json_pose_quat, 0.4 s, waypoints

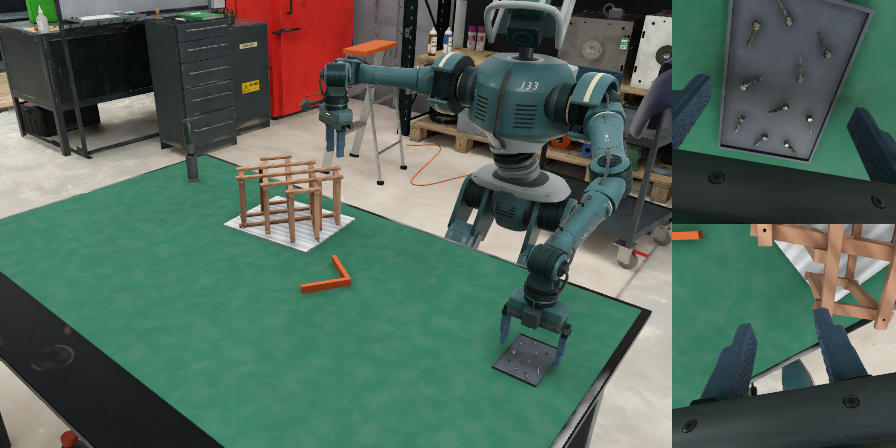R 441 -340 273, 1 0 -100, -35 -94 0, 46. L 607 346 35, 0 0 -100, -3 100 0, 108. Base. Camera 1642 674 821, -69 -58 -44, -65 76 1
{"right": {"position": [0.441, -0.340, 0.273], "rotation": [0.001, 0.984, -0.178, 0.004], "gripper": 0.046}, "left": {"position": [0.607, 0.346, 0.035], "rotation": [0.002, 0.016, -1.000, 0.000], "gripper": 0.108}, "base": [0.000, 0.000, 0.000]}

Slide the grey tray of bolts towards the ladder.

{"right": {"position": [0.442, -0.340, 0.273]}, "left": {"position": [0.606, 0.343, 0.014]}}
